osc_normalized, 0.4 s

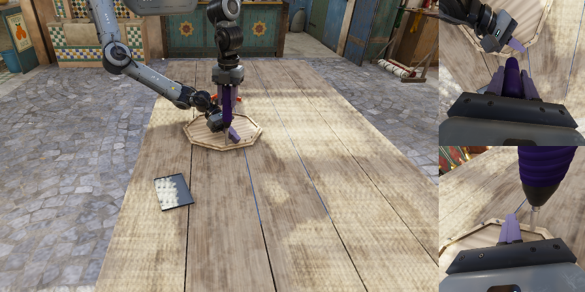R 561 104 37, 84 31 -44, 34 -94 0, 0. L 561 64 195, 1 0 -100, 70 72 1, 34. Base. Camera 1377 -333 595, -77 35 -54, 41 91 1

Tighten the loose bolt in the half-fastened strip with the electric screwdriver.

[0.000, 0.000, 0.000, 0.000, 0.000, 0.000, 1.00, 0.025, 0.006, 0.141, 0.000, 0.000, 0.000, 0.97, 0.000, 0.000, 0.000]
